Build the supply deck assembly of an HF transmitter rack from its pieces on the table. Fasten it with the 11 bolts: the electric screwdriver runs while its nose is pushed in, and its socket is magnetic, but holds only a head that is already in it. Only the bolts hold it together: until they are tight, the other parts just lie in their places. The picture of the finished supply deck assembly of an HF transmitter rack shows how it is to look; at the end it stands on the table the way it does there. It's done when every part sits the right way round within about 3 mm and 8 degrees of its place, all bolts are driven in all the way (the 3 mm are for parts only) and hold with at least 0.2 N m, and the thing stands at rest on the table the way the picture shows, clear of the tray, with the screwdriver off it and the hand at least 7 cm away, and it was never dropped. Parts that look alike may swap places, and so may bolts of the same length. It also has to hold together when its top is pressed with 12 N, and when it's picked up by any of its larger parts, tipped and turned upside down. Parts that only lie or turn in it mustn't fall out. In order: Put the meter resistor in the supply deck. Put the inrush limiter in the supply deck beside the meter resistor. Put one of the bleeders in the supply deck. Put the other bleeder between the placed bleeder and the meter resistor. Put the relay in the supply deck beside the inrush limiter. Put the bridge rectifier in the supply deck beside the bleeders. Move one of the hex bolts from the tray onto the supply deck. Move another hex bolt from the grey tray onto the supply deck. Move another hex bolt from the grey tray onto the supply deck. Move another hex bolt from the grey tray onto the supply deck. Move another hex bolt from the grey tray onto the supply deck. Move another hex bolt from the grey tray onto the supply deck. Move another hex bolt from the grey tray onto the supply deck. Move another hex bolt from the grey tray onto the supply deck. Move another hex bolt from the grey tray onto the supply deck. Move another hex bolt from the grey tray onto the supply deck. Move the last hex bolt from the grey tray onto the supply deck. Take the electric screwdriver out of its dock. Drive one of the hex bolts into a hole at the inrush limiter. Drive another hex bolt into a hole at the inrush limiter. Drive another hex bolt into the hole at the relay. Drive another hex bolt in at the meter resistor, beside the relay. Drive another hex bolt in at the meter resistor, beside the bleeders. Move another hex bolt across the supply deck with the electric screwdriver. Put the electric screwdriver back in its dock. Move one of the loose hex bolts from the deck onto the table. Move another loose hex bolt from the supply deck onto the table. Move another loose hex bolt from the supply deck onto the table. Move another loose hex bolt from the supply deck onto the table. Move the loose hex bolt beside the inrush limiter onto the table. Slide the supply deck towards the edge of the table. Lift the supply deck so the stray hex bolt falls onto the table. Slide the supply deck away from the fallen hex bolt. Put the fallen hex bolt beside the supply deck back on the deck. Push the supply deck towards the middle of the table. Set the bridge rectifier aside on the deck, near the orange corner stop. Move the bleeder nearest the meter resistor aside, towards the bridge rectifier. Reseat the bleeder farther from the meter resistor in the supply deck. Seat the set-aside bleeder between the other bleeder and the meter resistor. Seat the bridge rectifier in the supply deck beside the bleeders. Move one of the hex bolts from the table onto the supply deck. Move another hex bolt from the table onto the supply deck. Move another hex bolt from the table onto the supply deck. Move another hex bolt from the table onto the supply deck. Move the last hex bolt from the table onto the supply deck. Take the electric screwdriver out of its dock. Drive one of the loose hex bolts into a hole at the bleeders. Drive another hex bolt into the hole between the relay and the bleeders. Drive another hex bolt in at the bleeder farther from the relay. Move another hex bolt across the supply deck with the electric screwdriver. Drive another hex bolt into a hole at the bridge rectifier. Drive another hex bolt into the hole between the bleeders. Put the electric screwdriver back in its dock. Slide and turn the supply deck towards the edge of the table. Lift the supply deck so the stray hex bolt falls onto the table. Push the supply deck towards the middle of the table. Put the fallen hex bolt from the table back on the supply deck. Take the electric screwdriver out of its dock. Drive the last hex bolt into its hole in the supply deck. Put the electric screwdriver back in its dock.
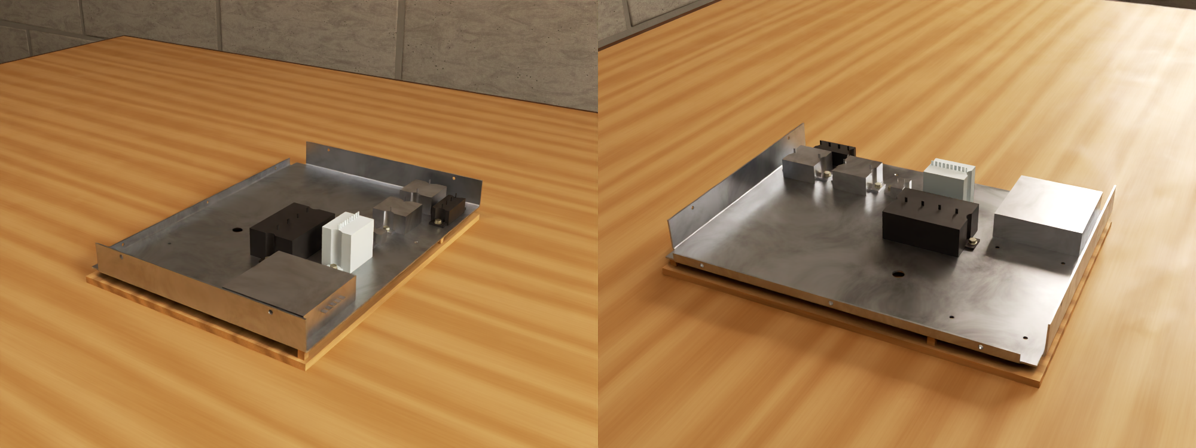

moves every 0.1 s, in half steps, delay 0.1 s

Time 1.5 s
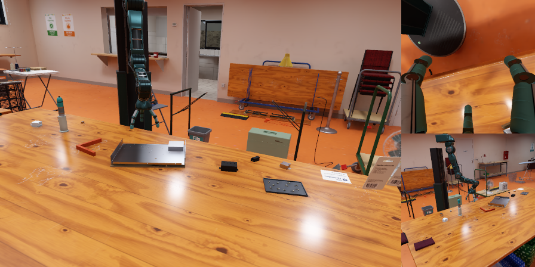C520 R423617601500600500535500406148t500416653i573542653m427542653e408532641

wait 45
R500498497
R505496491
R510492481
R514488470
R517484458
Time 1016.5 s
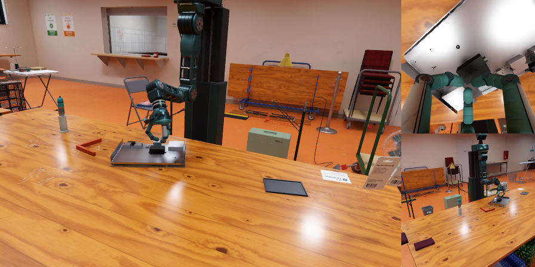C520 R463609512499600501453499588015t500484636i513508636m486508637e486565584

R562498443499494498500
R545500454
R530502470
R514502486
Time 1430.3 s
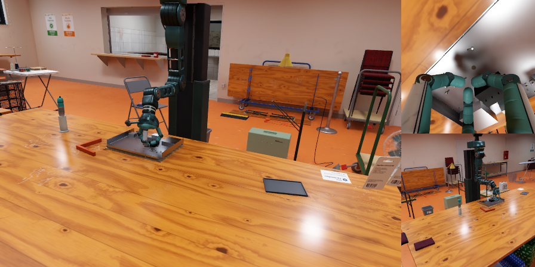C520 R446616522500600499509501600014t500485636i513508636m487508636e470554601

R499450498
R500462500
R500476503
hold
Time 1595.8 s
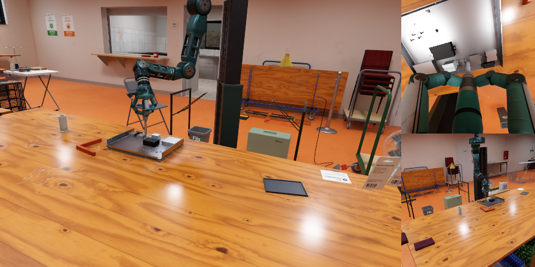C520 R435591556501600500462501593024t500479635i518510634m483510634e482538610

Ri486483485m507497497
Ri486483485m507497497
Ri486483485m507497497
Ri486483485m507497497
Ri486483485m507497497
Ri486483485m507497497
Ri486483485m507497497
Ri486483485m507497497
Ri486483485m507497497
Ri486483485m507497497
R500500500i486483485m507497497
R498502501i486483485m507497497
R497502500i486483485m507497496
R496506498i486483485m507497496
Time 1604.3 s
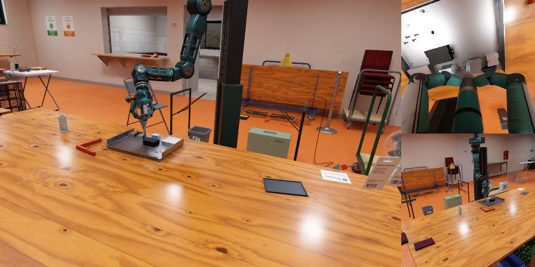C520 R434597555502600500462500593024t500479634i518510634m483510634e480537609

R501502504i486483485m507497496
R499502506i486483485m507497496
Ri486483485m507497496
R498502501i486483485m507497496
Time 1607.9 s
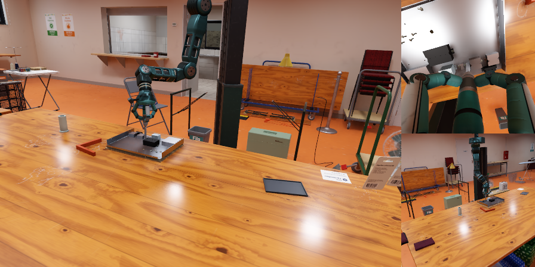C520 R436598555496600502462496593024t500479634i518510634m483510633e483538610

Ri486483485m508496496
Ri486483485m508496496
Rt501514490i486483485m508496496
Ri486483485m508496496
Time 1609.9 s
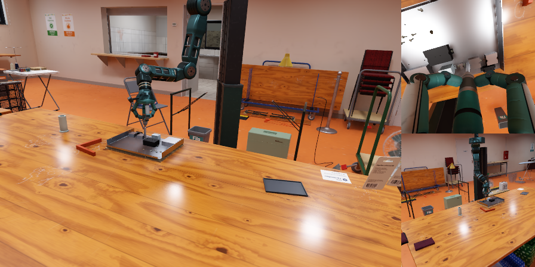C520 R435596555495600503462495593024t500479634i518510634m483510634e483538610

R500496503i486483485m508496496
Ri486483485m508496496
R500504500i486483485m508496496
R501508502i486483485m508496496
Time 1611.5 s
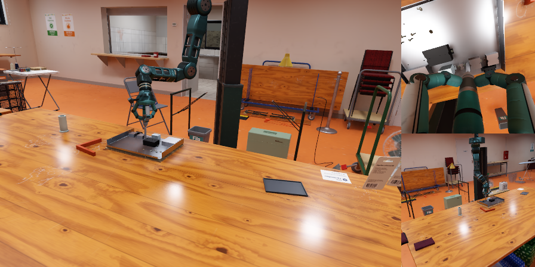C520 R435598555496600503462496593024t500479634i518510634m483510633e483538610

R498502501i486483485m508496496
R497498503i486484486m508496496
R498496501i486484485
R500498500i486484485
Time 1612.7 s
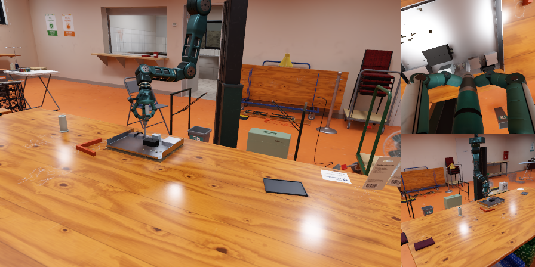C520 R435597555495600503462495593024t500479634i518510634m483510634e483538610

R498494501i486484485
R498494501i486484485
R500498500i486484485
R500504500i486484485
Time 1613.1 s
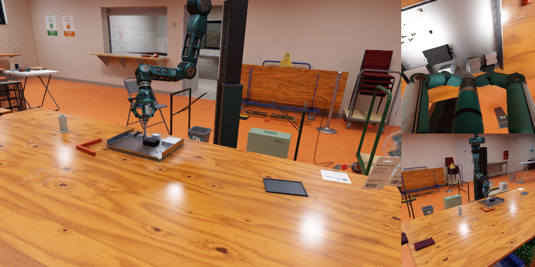C520 R435596555496600503462496593024t500479634i518510634m483510634e483538610

R500508500i486484485
R500508500i486484485
R500510500i486484485
R500512500i486484486
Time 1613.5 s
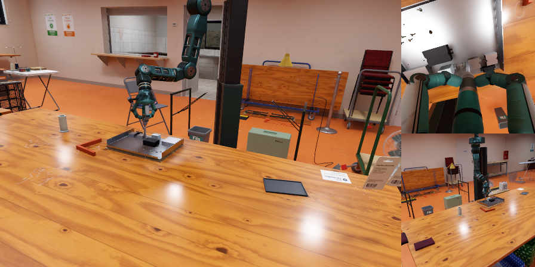C520 R435597555496600503462496593024t500479634i518510634m483510634e483538610

Ri486484486
Ri486484486
Ri486484485
Ri486484486
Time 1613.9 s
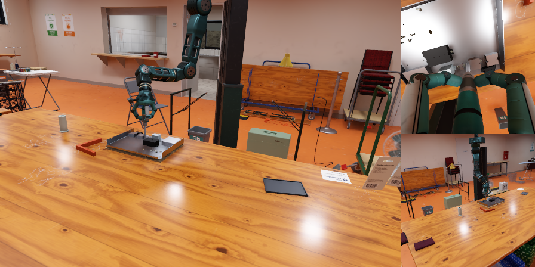C520 R435598555496600503462496593024t500479634i518510634m483510633e483538610

Ri486484486
Ri486484486
Ri486484486
Ri486484486
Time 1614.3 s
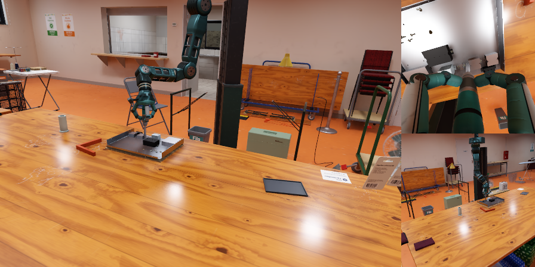C520 R435598555496600503462496593024t500479634i518510634m483510633e483538610

Ri486484486
Ri486484486
R501508502i486484486
Ri486484486m509495495
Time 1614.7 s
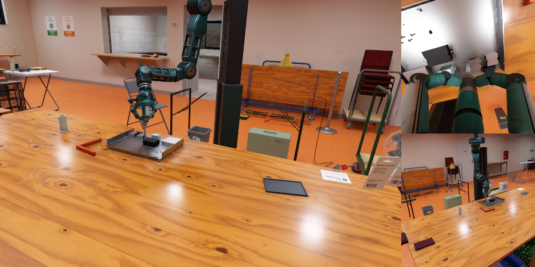C520 R435598555496600503462496593024t500479634i518510634m483510633e483538610

Ri487484486
Ri487484486
R498506501i487484486
R498502501t500514491i487484486
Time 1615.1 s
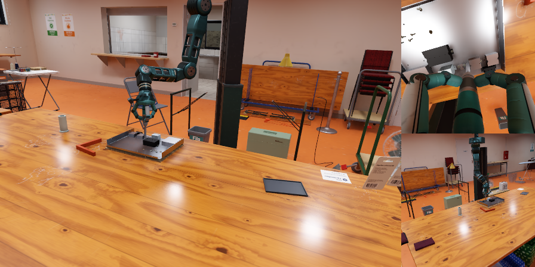C520 R435598555496600503462496593024t500479634i518510634m483510633e483538610

R500498500i487484486
R501496502i487484486
R501496502i487484486
Ri487484486
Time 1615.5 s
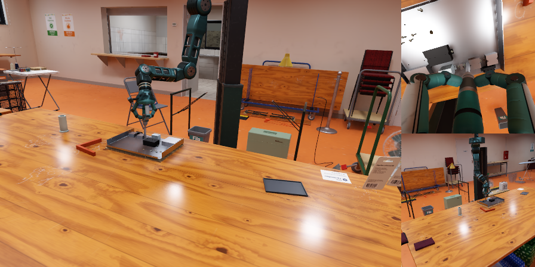C520 R435597555495600503462496593024t500479635i518510634m483510634e483538610

Ri487484486
Ri487484486
Ri487484486
Ri487484486
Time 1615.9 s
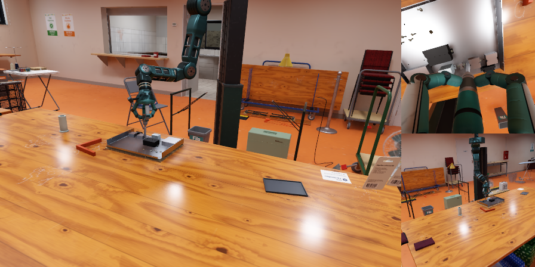C520 R435597555495600503462495593024t500479635i518510634m483510634e483538610

Ri487484486
R500498500i487484486
R500494500i487484486
R500492500i487484486
R500492500i487484486m509495494
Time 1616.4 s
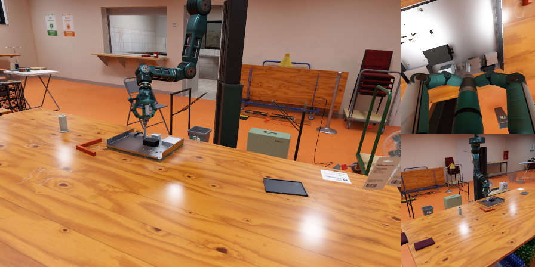C520 R435596555495600503462495593024t500479635i518510634m483510634e483538610

R500492500i487484486
Ri487484486
Ri487484486
Ri487484486
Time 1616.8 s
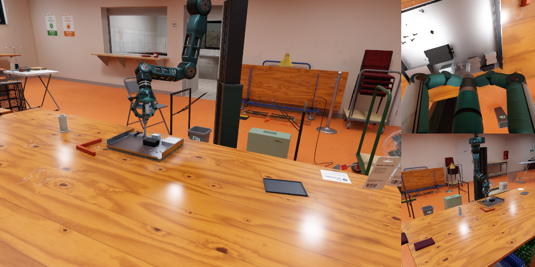C520 R435595555495600503462495593024t500479635i518510634m483510634e483538610

Ri487484486
Ri487484486m510495494
Ri487484486
Ri487484486
Ri487484486
Ri487484486
Ri487484486
Ri487484486
Ri487484486
Ri487484486
Ri487484486
Ri487484486
Ri487484486
Ri487484486
Ri487484486
Ri487484486
Ri487484486
Ri487484486
Ri487484486
Ri487484486
Ri487484486m510494493
Ri487484486
Ri487484486
Ri487484486
Ri487484486
Ri487484486
Ri487484486
Ri487484486
Ri487484487
Ri487484487
Ri487484487
Ri487484487
R500496500i487484487
R500494500i487484487
R500486500i487484487
R501476502i487484487
R501470502i487484487
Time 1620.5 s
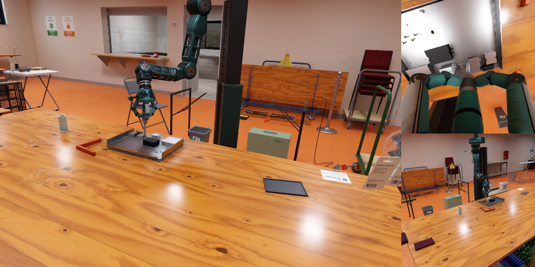C520 R435594555495600503462495593024t500479635i518510634m483510634e483538610

R503474503i487484487
R503482500i487484487
Ri487484487
R500498500i487484487
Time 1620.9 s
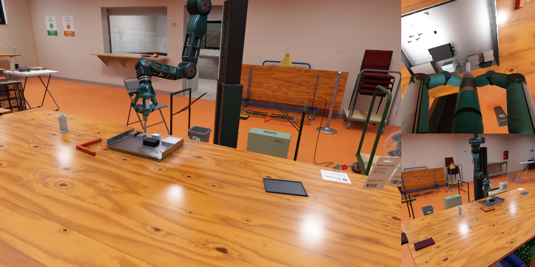C520 R436589555495600503462496593024t500479635i518510634m483510634e483538610

Ri487485487
Ri487485487
Ri487485487
Ri487485487
Ri487485487
Ri487485487
Ri487485487
Ri487485487
Ri487485487
Ri487485487
Rt500513490i487485487
Ri487485487
Ri487485487
Ri487485487
Ri487485487
Ri487485487
Ri487485487
Ri487485487
Ri487485487
Ri487485487m511494492
Ri487485487
Ri487485487
Ri487485487
Ri487485487
Ri487485487
Ri487485487
Ri487485487
Ri487485487
Ri487485487
Ri487485487
Ri487485487
Ri487485487
Ri487485487
R500496500499500498500i487485487
R499494498497500497500i487485487
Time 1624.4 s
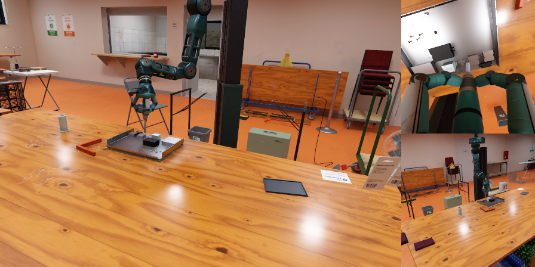C520 R436589555496600503462496593024t500479635i518510634m483510634e483538610

R501490489499500496500i487485487
R506490476498500494500i487485488
R514490460498500494500i487485488
R521492447498500494500i487485488
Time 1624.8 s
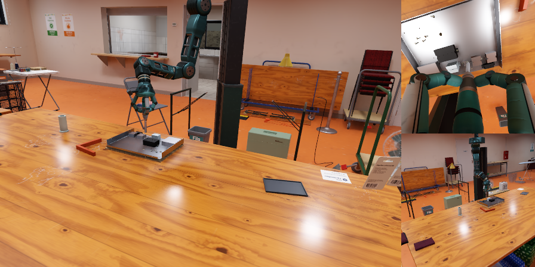C520 R436587552499600501462498593024t500479635i518510634m483510634e482537608

R529494432i487485488
R536496418i487485488
R541498414i487485488
R540496417t500513491i487485488
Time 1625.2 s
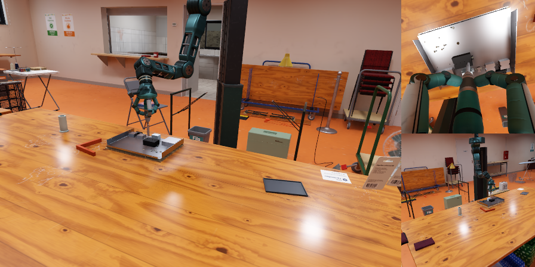C520 R443587537501600501462499593024t500479635i518510634m483510634e480536602

R534496425i487485488
R529498437i487485488
R523500452i487485488
R516498469i487485488
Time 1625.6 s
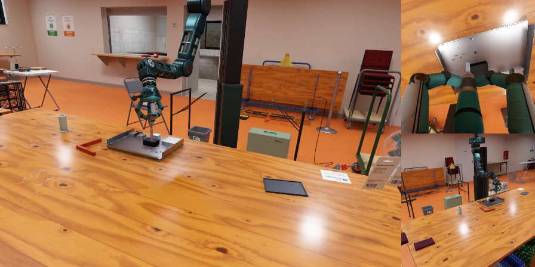C520 R450587522501600501462499593024t500479635i518510634m483510634e479533593

R509496482i487485488
R503498495i487485488
Ri487485488
Ri487485488
Ri487485488
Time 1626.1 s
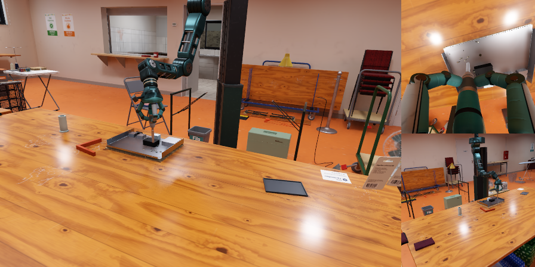C520 R451587518501600501462500593024t500479635i518510634m483510634e478532590

Ri487485488
Ri487485488
Ri487485488
Ri487485488
Ri487485488
Ri487485488
Ri487485488
Ri487485488
Ri487485488
Ri487485488
Ri487485488
Ri487485488
Ri487485488
Ri487485488
Ri487485488
Ri487485488
Ri487485488
Ri487485488
Ri487485488
Ri487485488
Ri487485488m512493491
Ri487485488
Ri487485488
Ri487485488
Ri487485488
Ri487485488
Ri487485488
Ri487485488
Ri487485488
Ri487485488
Ri487485488
Ri487485488
Ri487485488
Ri487486488
Ri487486488
R500500500i487486488
R500506497i487486488
R498514494i487486488
R495526491i487486488
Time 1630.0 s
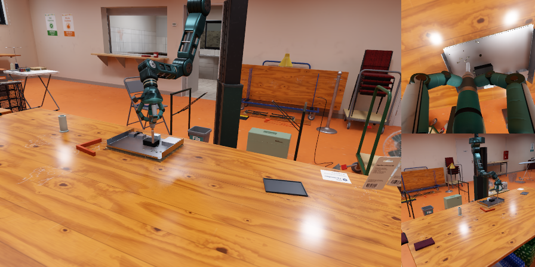C520 R451588518501600501462500593024t500479635i518510634m483510634e478532590

R493532488i487486488
R492528491i487486488
R496520495i487486488
R497508500i487486488
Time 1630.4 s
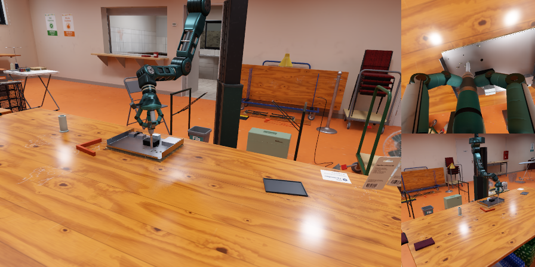C520 R450594516501600501462499593024t500479635i518510634m483510634e477531588

Ri487486488
Ri487486488
Ri487486488
Ri487486488
Ri487486488
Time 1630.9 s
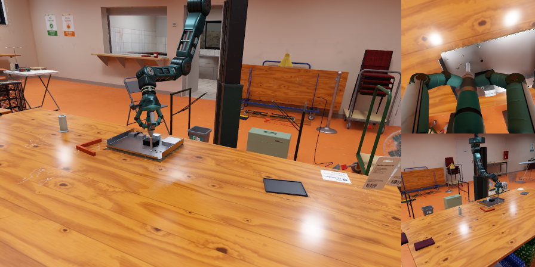C520 R450595516501600501462500593024t500479635i518510634m483510634e477530588

R501500502i487486488
R503502500i487486488
R503504500i487486488
R502506499i487486488
R500504497i487486488
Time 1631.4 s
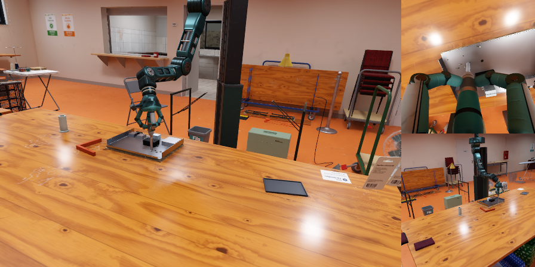C520 R450596516501600501462500593024t500479635i518510634m483510634e477530588

Ri487486488
Ri487486488
Ri487486488
Ri487486488
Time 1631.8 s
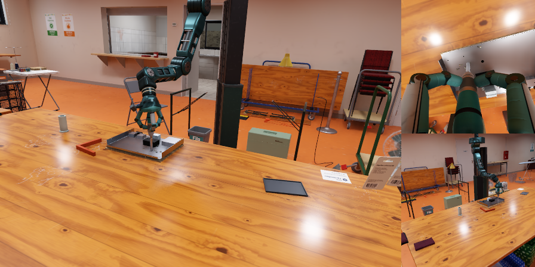C520 R450596516501600501462500593024t500479635i518510634m483510634e477530587

Ri487486488
Ri487486488
Ri487486488
R498500504i487486488
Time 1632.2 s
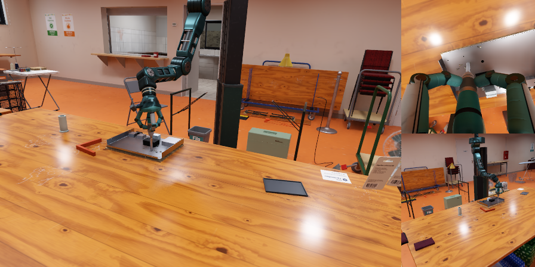C520 R450596516501600501462500593024t500479635i518510634m483510634e477530587

R492500506i487486488
R488500510i488486488
R483500511i488486488
R479502515i488486488
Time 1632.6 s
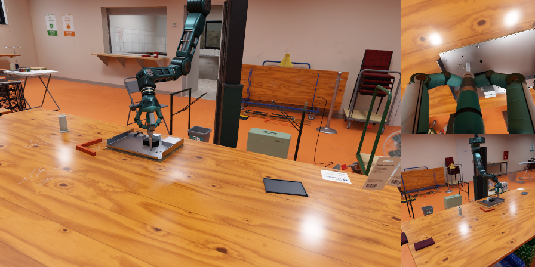C520 R449596517501600501462500593024t500479635i518510634m483510634e476530588

R477502514i488486488
R481502511i488486488
R485500507i488486488
R490500503i488486488
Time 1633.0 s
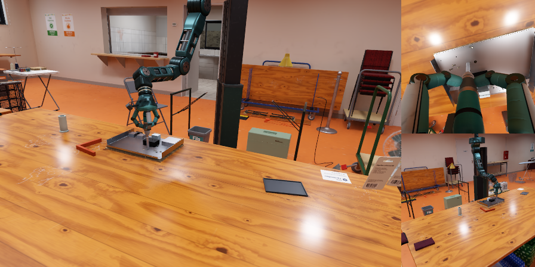C520 R445596519501600500462500593024t500479635i518510634m483510634e475530589

R494500502i488486488
Ri488486488
R498500501i488486488
Ri488486488
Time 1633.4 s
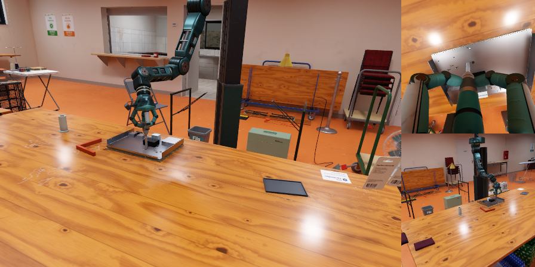C520 R443596520501600501462500593024t500479635i518510634m483510634e474530589

Ri488486488
Ri488486488
Ri488486488
Ri488486488
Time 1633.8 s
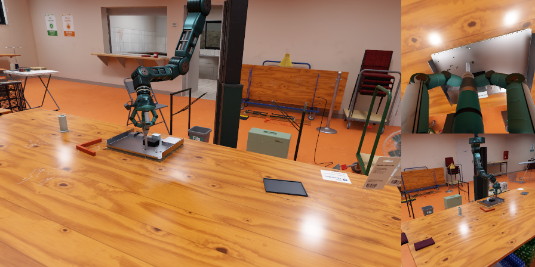C520 R443596520501600501462500593024t500479635i518510634m483510634e474530589

R500498500i488486488
R502496499i488486488
Ri488486488m512493490
Ri488486488
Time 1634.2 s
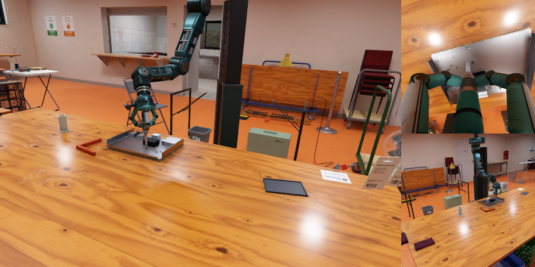C520 R443596520501600501462500593024t500479635i518510634m483510634e474530589

Ri488486488
Ri488486488
Ri488486488
Ri488486488
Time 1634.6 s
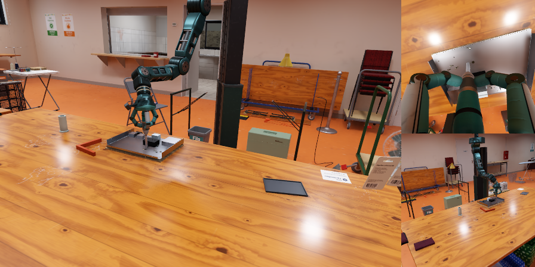C520 R443596520501600501462500593024t500479635i518510634m483510634e474530589

Ri488486488
Ri488486488
Ri488486488
Ri488486488
Ri488486488
Ri488486488
Ri488486488
R495498504497500497500i488486488
R491500508498500494500i488486488
R491500508496500493500i488486488
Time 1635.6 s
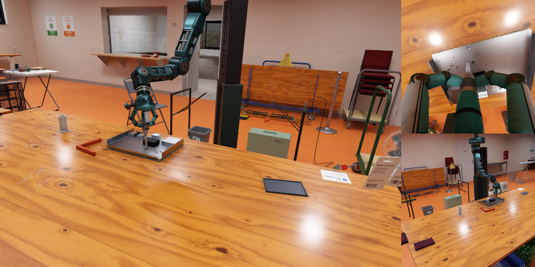C520 R443596520502600500462501593024t500479635i518510634m483510634e474530589

R489500506496500493500i488486488
R488498505496500493500i488486488
R485500504496500493500i488486488
R487500506497500490500i488486488
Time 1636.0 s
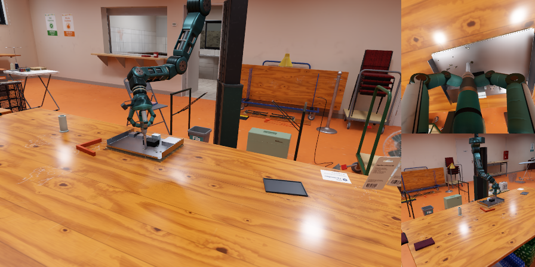C520 R440596521508600497462505592024t500479635i518510634m483510634e471529589

R488500507497500490500i488486488
R488502507495502491500i488486488
R488500505495500491500i488486488
R489500506497500490500i488486488m513492490
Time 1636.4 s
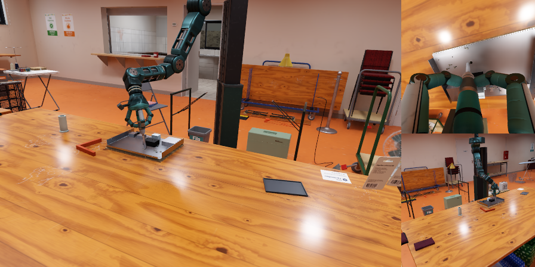C520 R438596523515599494464511592024t500479635i518510634m483510633e468528589

R487500506497500490500i488486488
R489500506496500493500i488486488
R491500505496500493500i488486488
R493500504498500494500i488486488
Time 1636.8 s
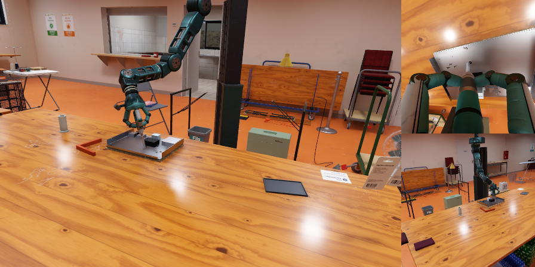C520 R436597524522597492464516592024t500479635i518510634m483510634e464526588

R491500502498500494500i488486488
R494500502i488486488
Ri488486488
R498498501i488486488
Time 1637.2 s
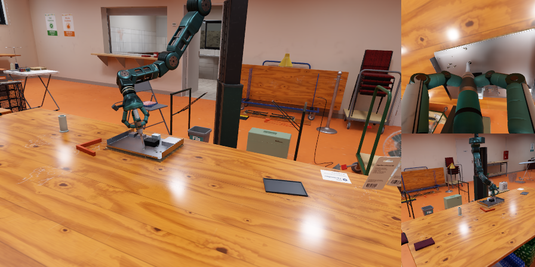C520 R435597524525596490465518592024t500479635i518510634m483510634e460524588

R500496500i488486489
R498496501i488486489
R497496503i488486489
R494496505i488486489
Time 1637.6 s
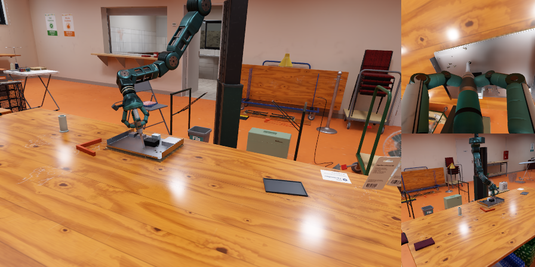C520 R434597524525596490465518592024t500479635i518510634m483510634e460524588

R491496505i488486489
R491498505i488486489
R493498504i488486489
R491502502i488486489
